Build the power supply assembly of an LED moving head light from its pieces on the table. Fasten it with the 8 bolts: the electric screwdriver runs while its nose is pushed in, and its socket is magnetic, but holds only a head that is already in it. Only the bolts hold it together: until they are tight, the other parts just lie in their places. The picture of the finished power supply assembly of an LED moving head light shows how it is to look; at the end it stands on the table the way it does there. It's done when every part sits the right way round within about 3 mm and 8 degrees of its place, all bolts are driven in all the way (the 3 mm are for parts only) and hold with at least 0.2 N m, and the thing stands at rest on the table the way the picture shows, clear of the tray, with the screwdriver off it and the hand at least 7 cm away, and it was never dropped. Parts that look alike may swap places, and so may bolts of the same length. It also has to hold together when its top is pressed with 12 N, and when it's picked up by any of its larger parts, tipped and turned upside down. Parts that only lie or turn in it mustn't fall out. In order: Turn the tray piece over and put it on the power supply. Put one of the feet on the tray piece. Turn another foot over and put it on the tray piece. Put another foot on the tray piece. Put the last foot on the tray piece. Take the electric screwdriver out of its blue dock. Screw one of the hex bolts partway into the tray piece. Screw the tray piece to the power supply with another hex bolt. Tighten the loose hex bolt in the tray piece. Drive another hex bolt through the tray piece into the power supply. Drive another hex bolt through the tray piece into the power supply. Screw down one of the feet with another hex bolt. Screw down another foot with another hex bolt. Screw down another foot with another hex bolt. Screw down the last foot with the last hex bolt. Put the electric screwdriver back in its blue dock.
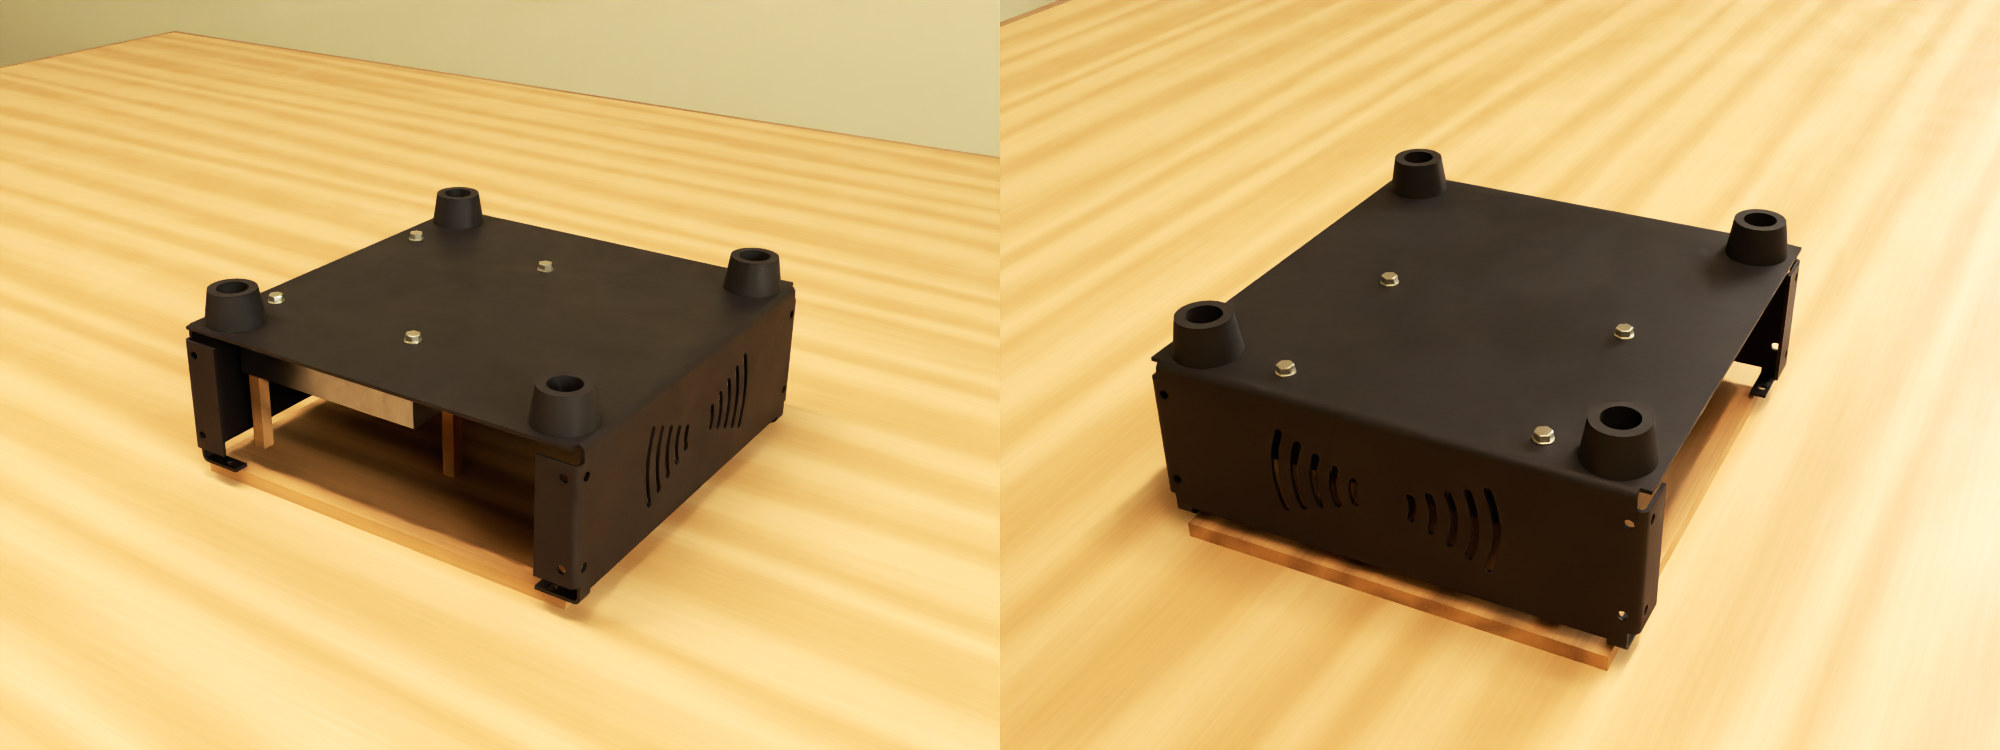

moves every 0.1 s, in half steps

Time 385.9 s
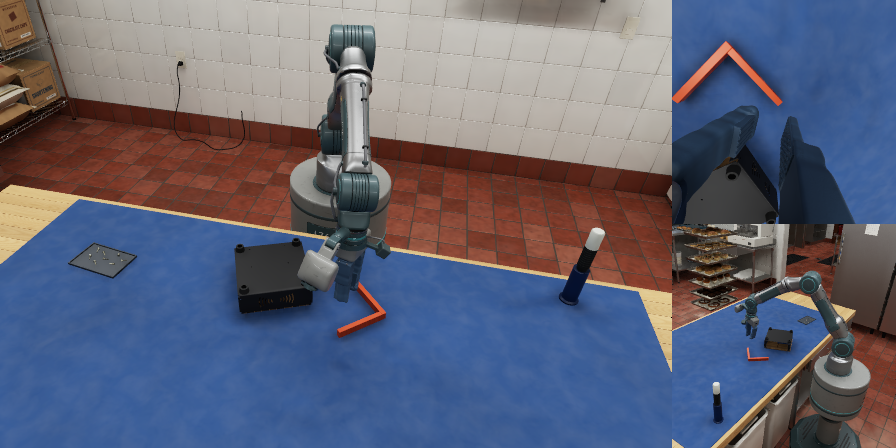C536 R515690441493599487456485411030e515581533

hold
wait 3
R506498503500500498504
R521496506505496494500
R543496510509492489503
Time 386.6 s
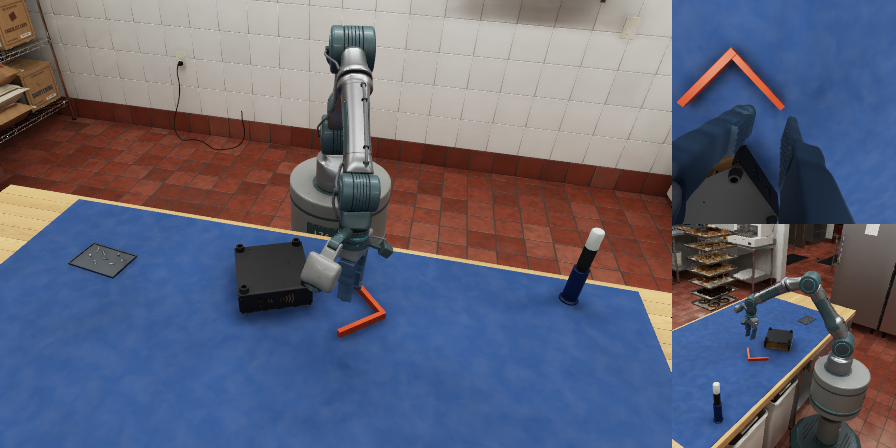C536 R517690441495599488457487411033e515582533

R571496515512490483500
R590498521514488477500
R602498522517484474500
R606498521517482470504
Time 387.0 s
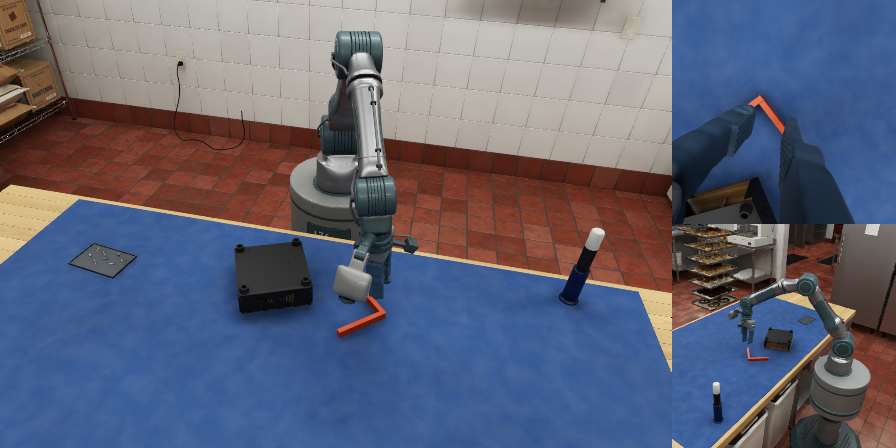C536 R538690445512599500466504406033e519584530

R608498521515482467500
R606496523515482467504
R608494523514482465500
R608494525512482463500
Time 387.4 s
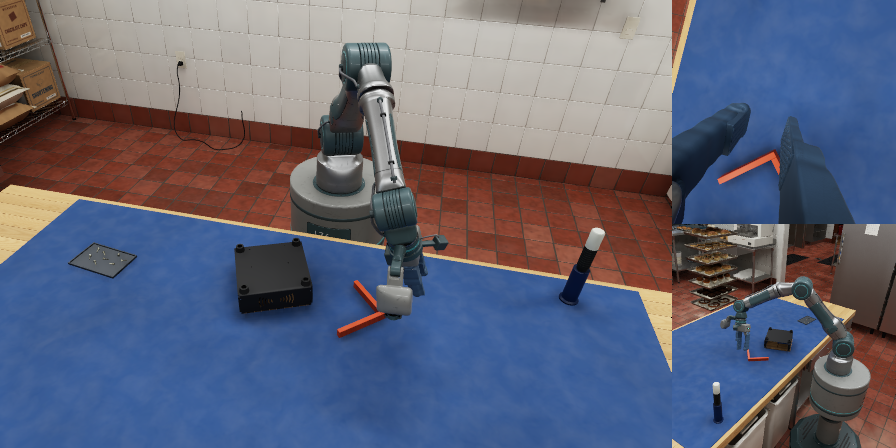C536 R562690449534593514482521404038e523589525

R608494525512482463500
R604494525510482463504
R604496523508482461500
R604494523508482459500
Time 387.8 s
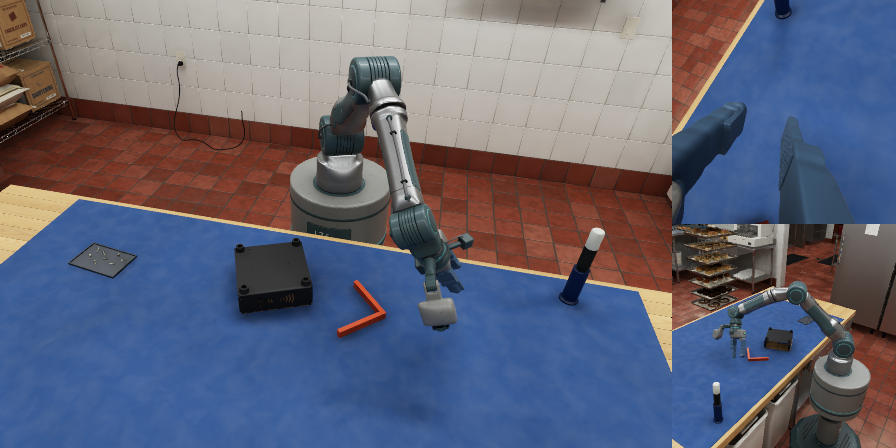C536 R584690454554580526502530404042e528594520

R606494523508482459500
R606494523506484458504
R606492523504486458500
R602490522502488456500
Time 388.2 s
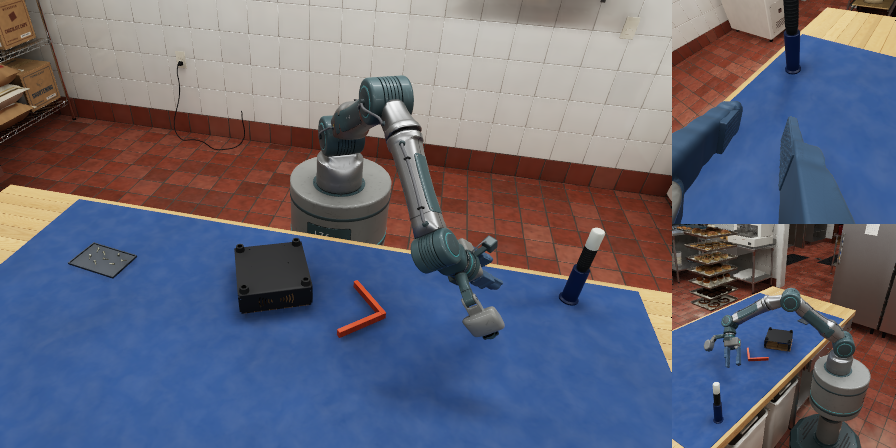C536 R608689458571561537523530407047e535603514

R600492522502488456500
R600494522501488454504
R602492524501490454500
R600488524501492454500
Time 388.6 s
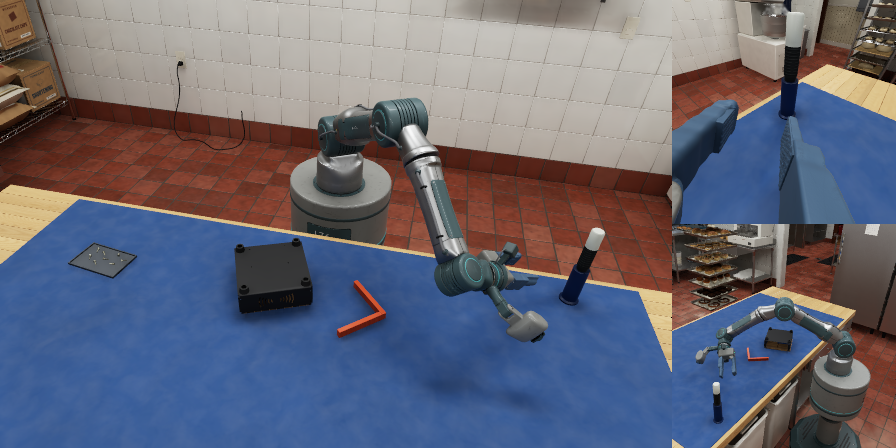C536 R630688462582536544539520410051e544614510

R600490522499494454500
R599494520499496454504
R589494517498498458500
R575492512500498464500
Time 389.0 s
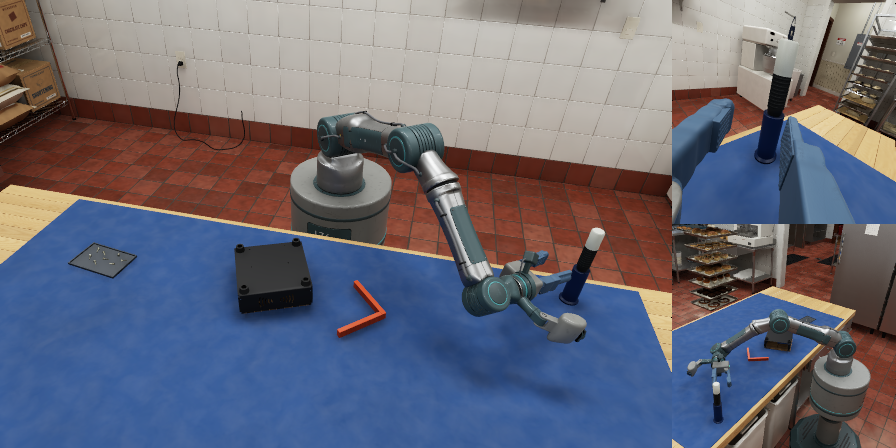C536 R650687466587510547547505412055e554629507

R553492509499500474500
R533494507500502482500
hold
hold
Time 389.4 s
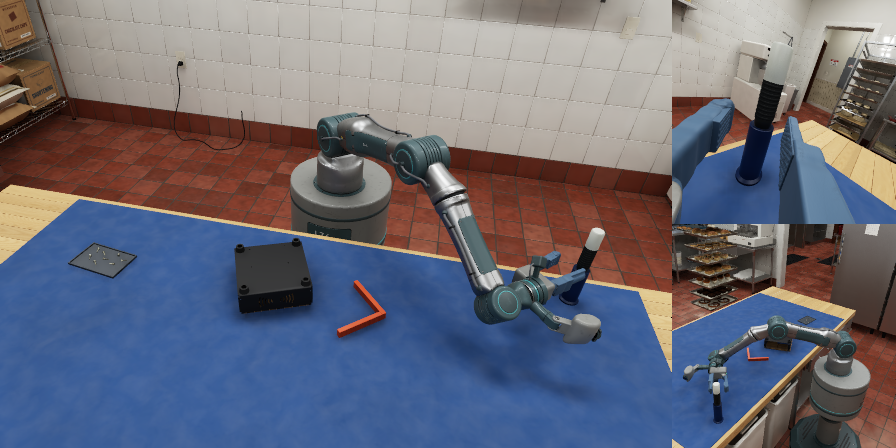C536 R656686467588501547547500412055e559636507

hold
hold
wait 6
R500496504
R511498511
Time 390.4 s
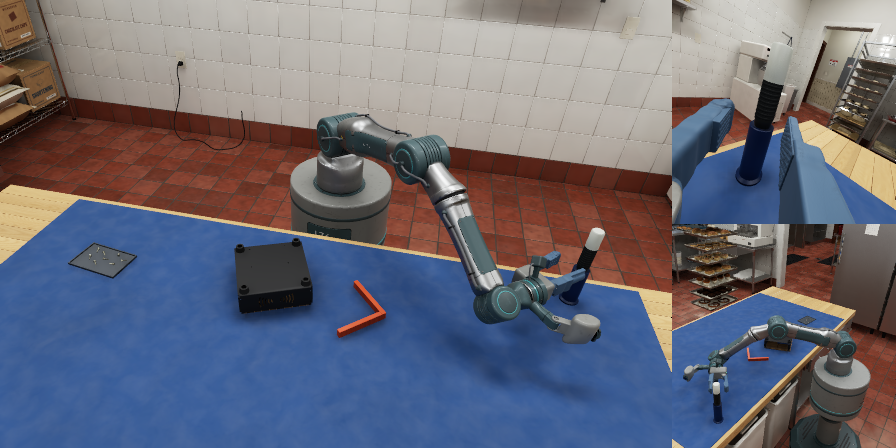C536 R656686467588501547547500412055e559636507

R530498523
R549498535
R560496542498498500492
R556496542
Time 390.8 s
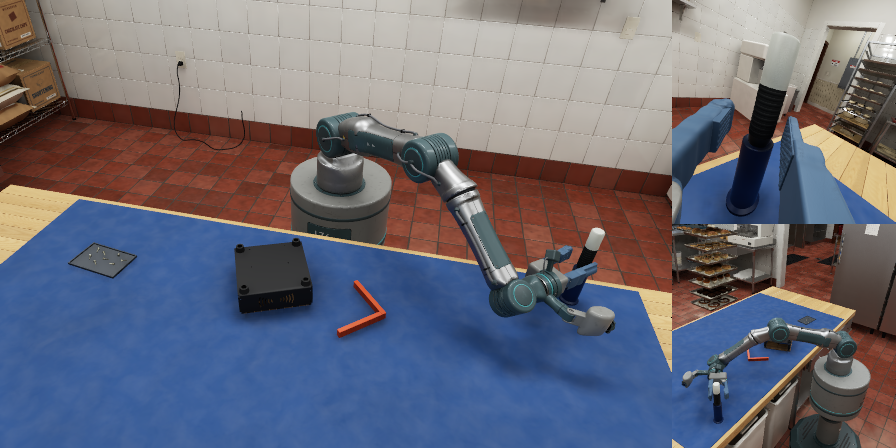C536 R668686474588501548548499412055e565636510

R543496534500500500481
R523496526
R508496519
R499496510
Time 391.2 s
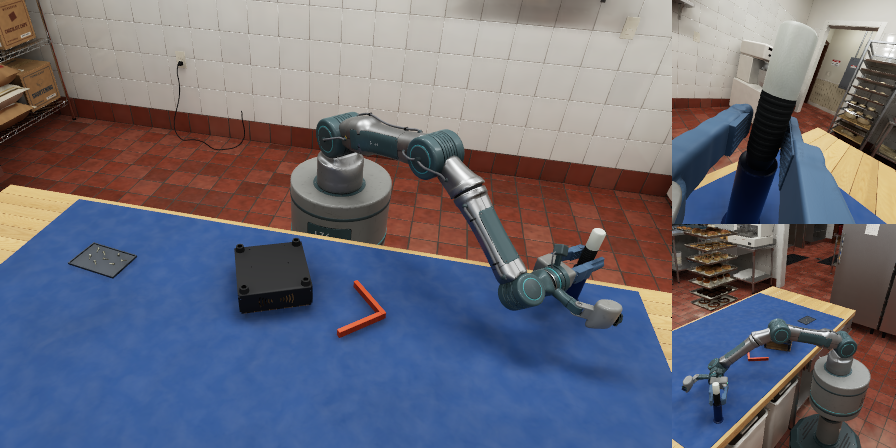C536 R672686478588501548548500412036e568635513

R497496506
R498498504500500500464
hold
hold
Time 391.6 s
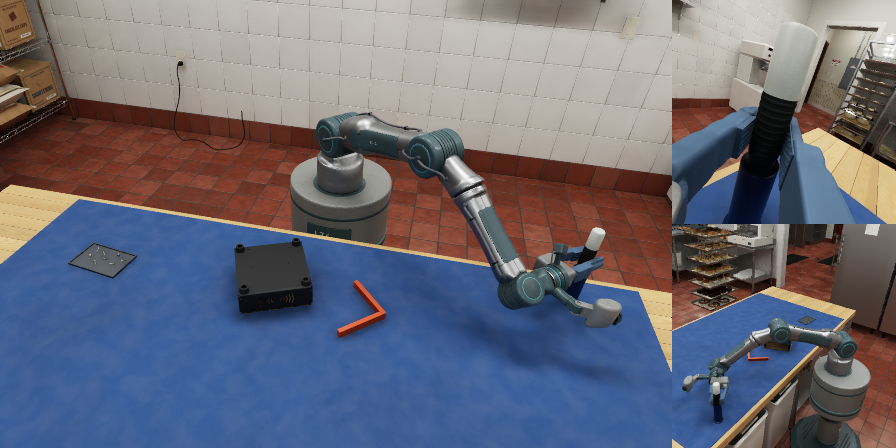C536 R672686479588501548548500412026e568635513

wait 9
R498496502
R498480502
R500456502
R498426502
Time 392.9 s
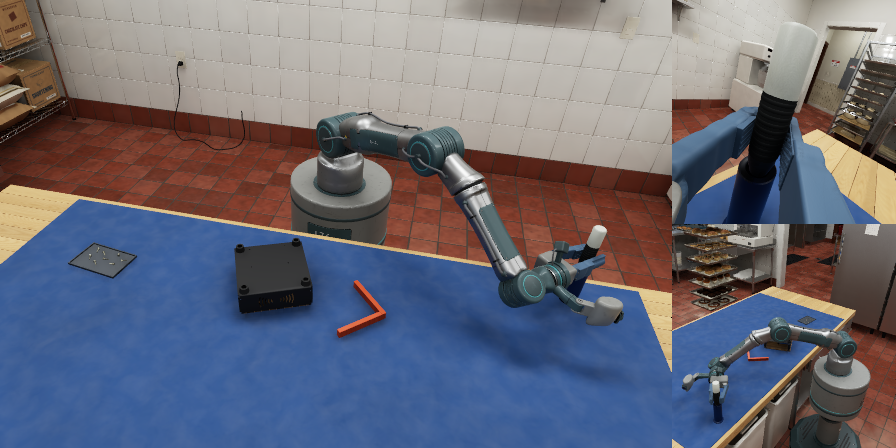C536 R672684478588501548548500412026e568633514

R498410504
R498404504
R498406504
R500418502
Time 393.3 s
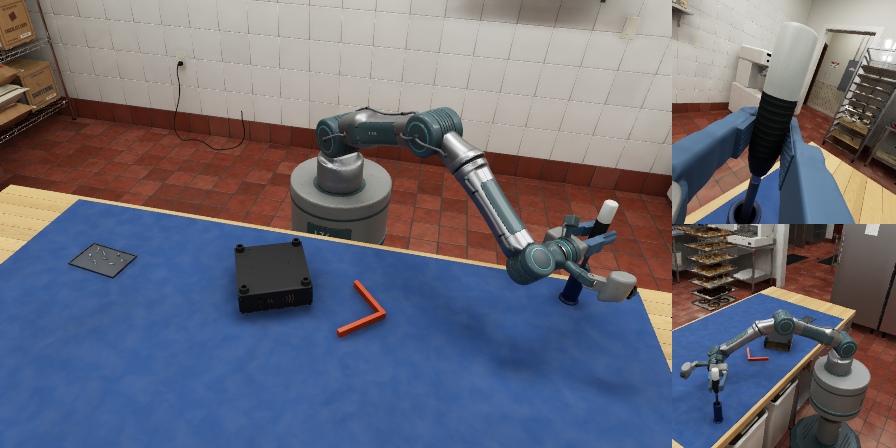C536 R672666479588501548548500412026e565622517

R500436502
R500460502
hold
hold
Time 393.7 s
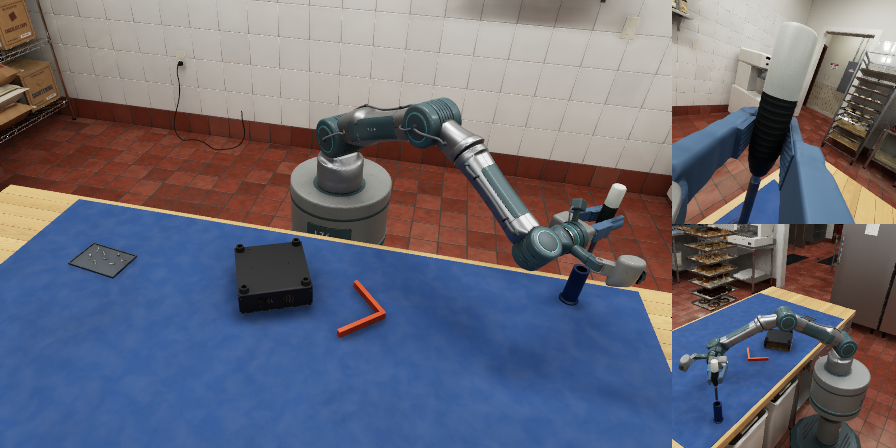C536 R673656478588501548548500412026e564618519

hold
hold
R498494504
hold
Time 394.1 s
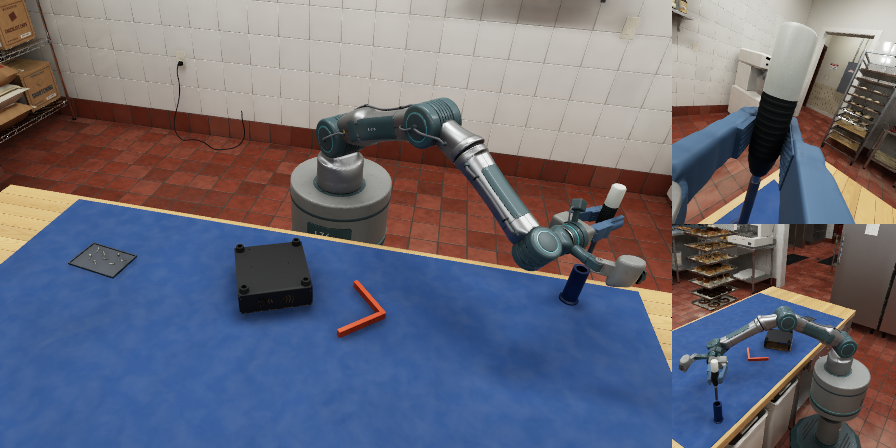C536 R673656478588501548548500412026e564618519

hold
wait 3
R500488504
R500478504
R500472504
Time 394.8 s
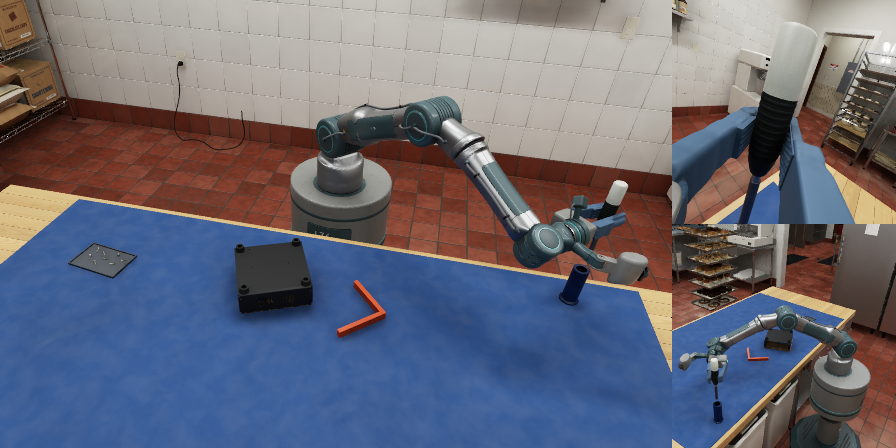C536 R673653479588501548548500412026e564617519

R498474504
R498482504
hold
hold
hold
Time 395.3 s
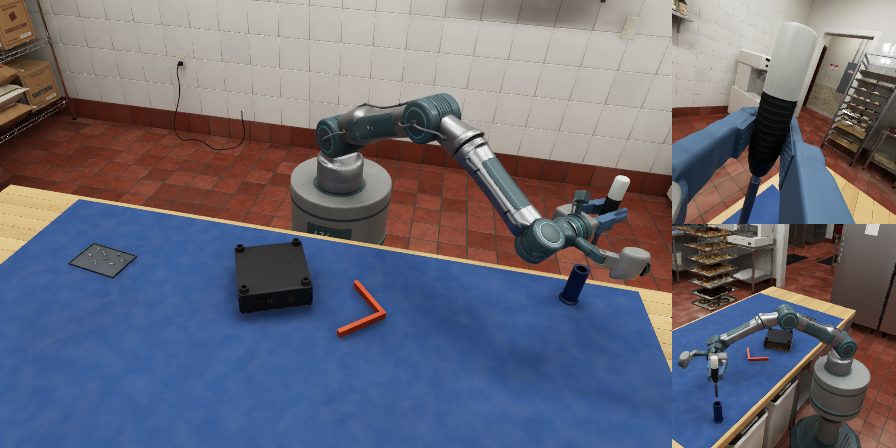C536 R673651479588501548548500412026e564615520

hold
hold
B499496500
B498488500
R496492504 B497478500
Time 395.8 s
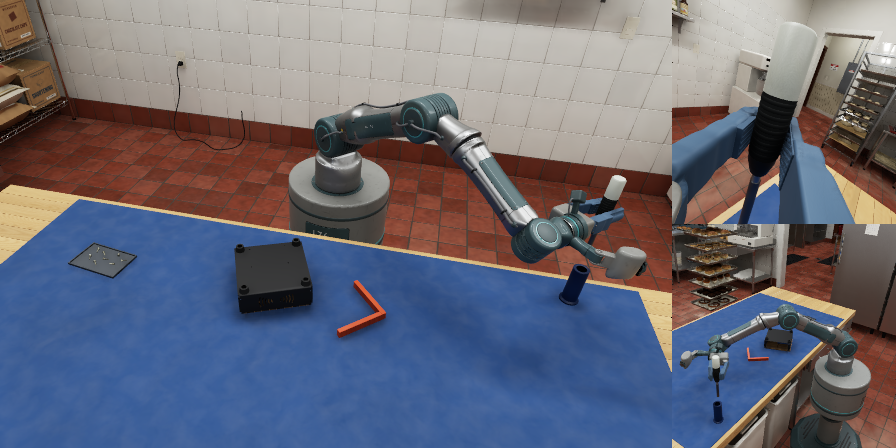C536 R670651480588501548548500412026e562615521

B496468500
B495459500
B494452500
B492445500
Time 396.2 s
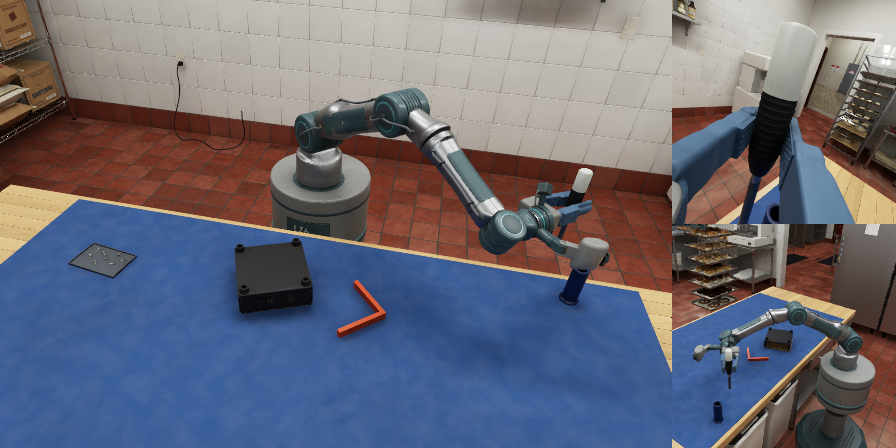C536 R652650486588501548548500412026e546615526

B491439500
B491435500
B491432499
B491430499
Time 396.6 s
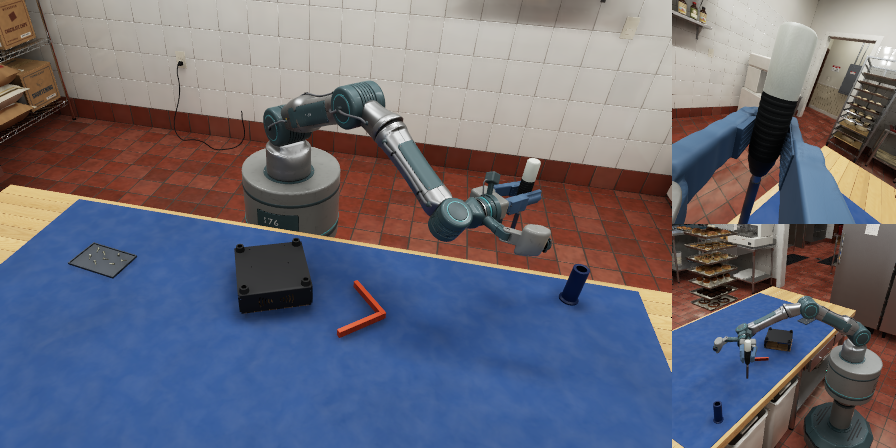C536 R629650494588501548548500412026e520615536

B491430500
B491432500
B491434500
B492438500
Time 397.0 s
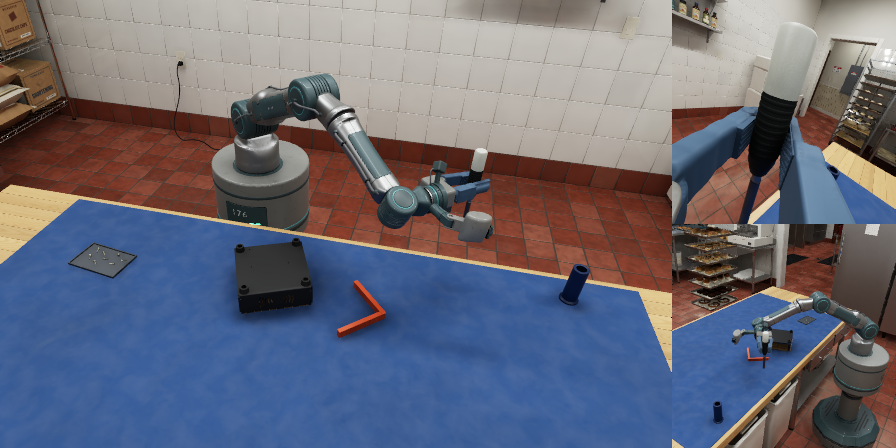C536 R598650505588501548548500412026e492616545

B493444500
B493451500
B494458500
B495467500
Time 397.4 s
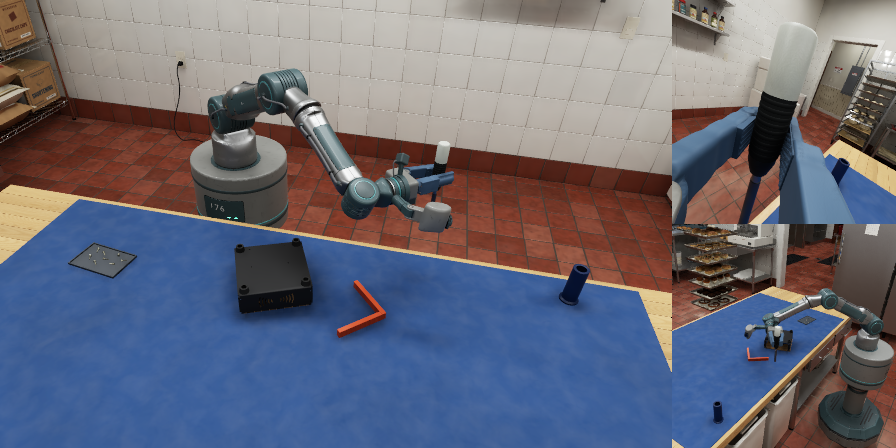C536 R579650512588501547547500412026e472616553

B497476500
B498486500
hold
hold
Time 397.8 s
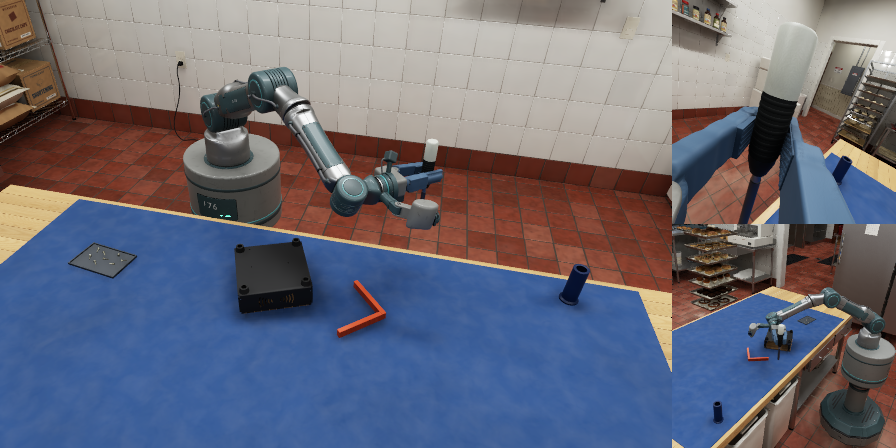C536 R575651514588501547547500412026e465616555

hold
hold
hold
hold
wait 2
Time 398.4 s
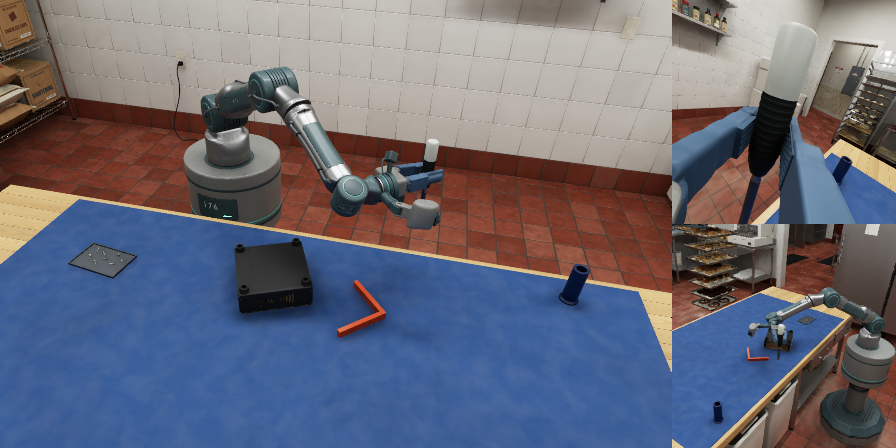C536 R575650514588501548548500412026e465615555

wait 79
R496496504
R480496500500504498500
R456496498500510498500
R430498495502518496500
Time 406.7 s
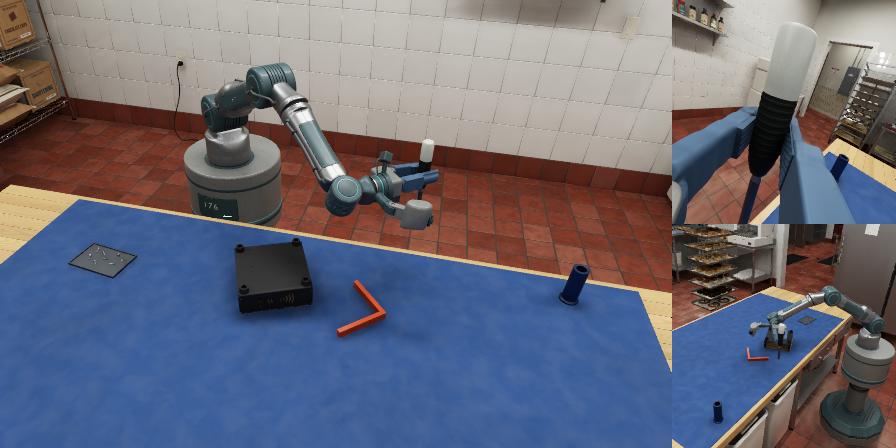C536 R570651513590500544544500410026e463611556

R410500493503522494500
R399504490501526494500
R393504489500526496500
R392504491502526496500
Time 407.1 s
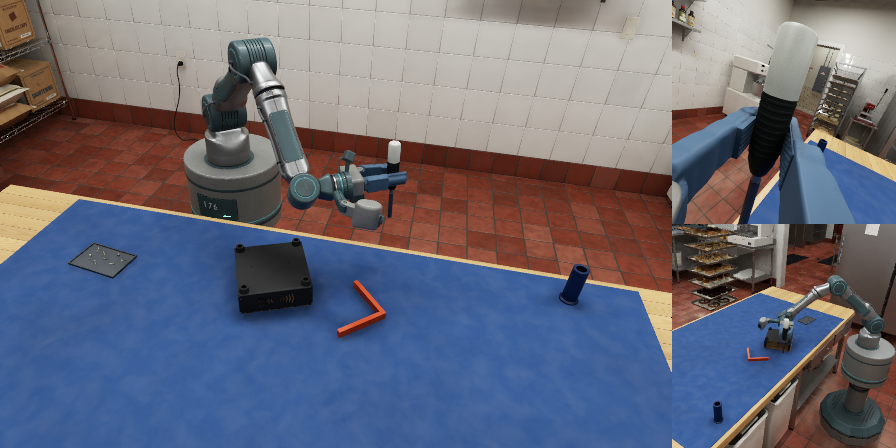C536 R550652511596495526526499403026e450597560

R390502491503526494500
R390502491501528494500
R392502491500528496500
R392502491500530498500
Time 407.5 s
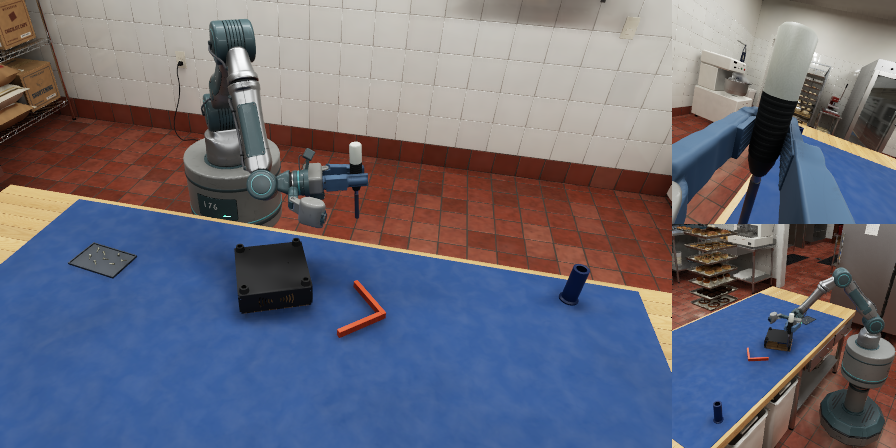C536 R529653509599492507507499400026e438588565

R390504491500530496500
R390506491500530496500
R393506489502530496500
R392504491502530498500
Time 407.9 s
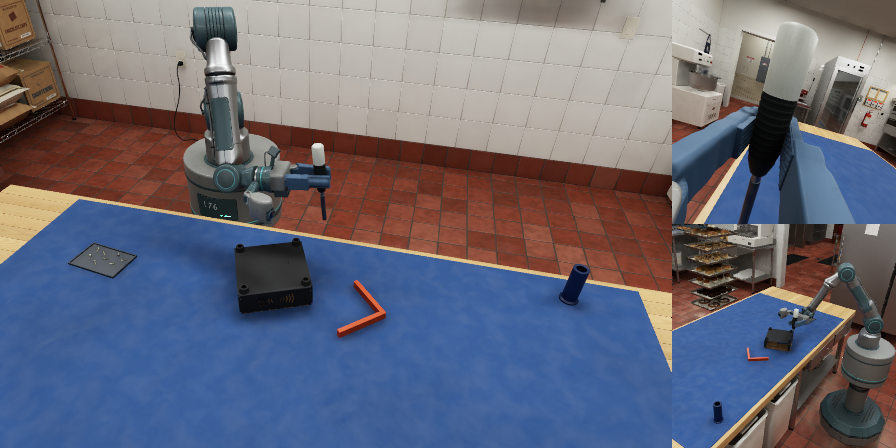C536 R503655507598489482482500402026e427582569

R390502493502532498500
R390502493500532498500
R390506491500532500500
R388506491502532500500
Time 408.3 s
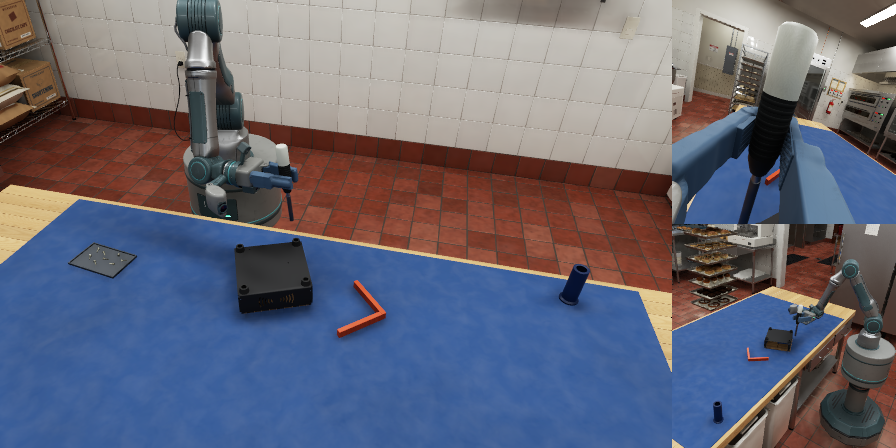C536 R483656506592489462462501408026e418578573

R386502491502532500500
R386502491502532500500
R386506491504532500500
R390504491504532500500
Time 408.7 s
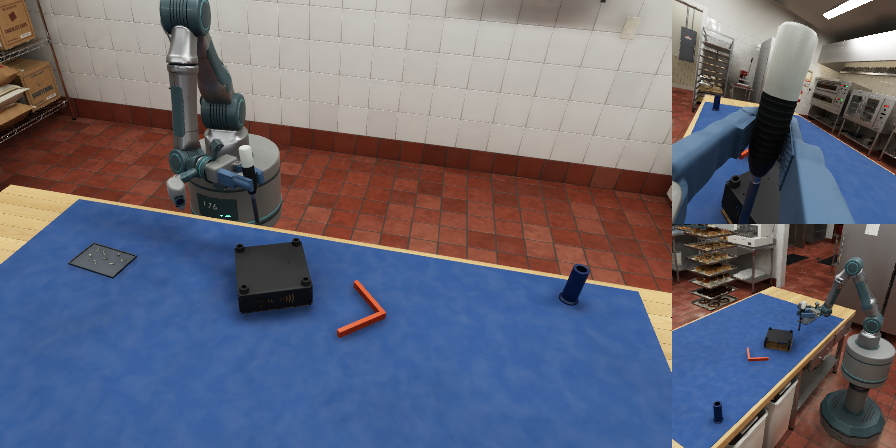C536 R456658504579491439439502421026e408576577

R392502493502534500500
R394502495504534502500
R394504495504532502500
R394504491504532502500
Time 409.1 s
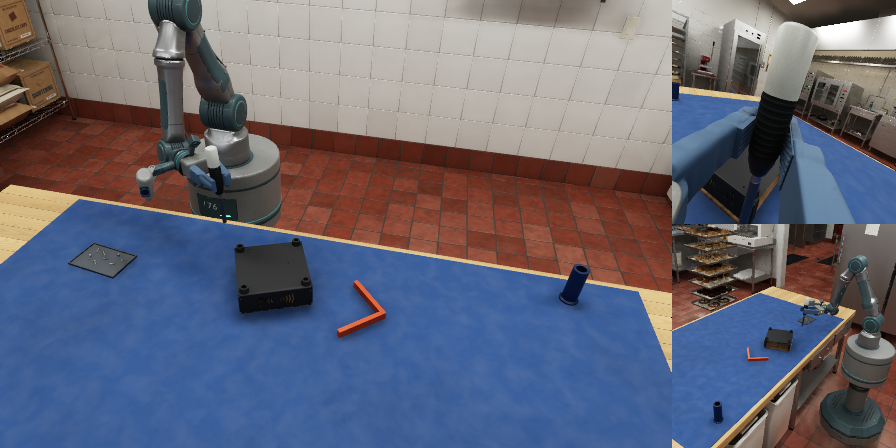C536 R433659503562493422422503438026e401574582

R393506487506534503500
R393506487508534503500
R391508489506532503500
R391508489506532503500
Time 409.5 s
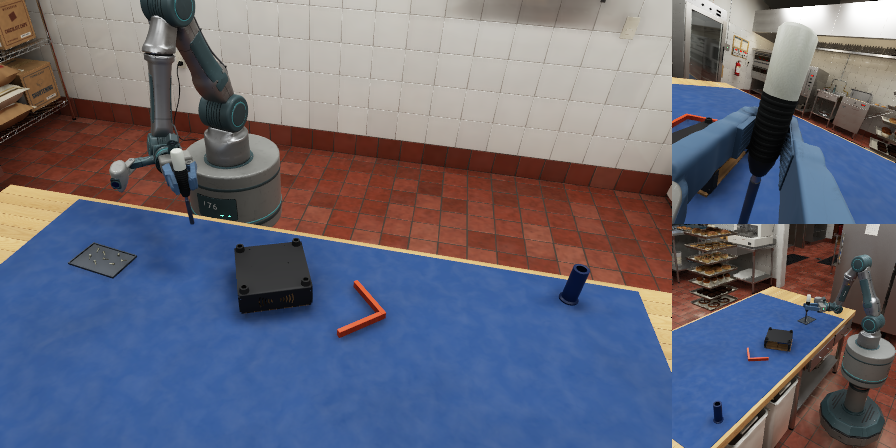C536 R410662501542498409409503458026e395573586

R391508489508534503500
R391508489510534505500
R389508489510534505500
R385508486510532503500
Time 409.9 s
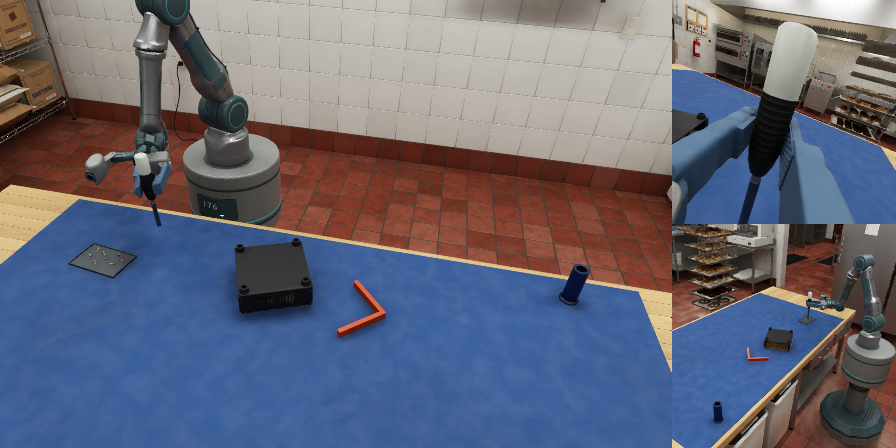C536 R386664499519505402402502481026e391572590

R385510486510532503500
R385510486510532503500
R389508487510532501500
R395506485510530501500
